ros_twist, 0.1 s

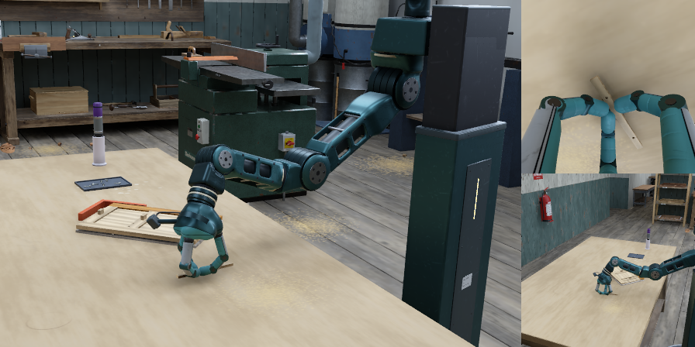R 110 619 9, 0 0 -100, 37 -93 0, 6, tips 0 -8 136, 15 9 136, -8 4 136. Base. Camera -926 1497 593, 68 -69 -26, -71 -71 3

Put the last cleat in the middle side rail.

twist: {linear: {x: 0.002, y: 0.000, z: 0.124}, angular: {x: 0.00, y: 0.00, z: 0.00}}
gripper: {position: 0.000}
thumb: {thumb_x: 0.000, thumb_y: 0.000, thumb_z: 0.000}
index: {index_x: 0.000, index_y: 0.000, index_z: 0.000}
middle: {middle_x: 0.000, middle_y: 0.000, middle_z: 0.000}
cmd_vel: {linear: {x: 0.000, y: 0.000}, angular: {z: 0.00}}
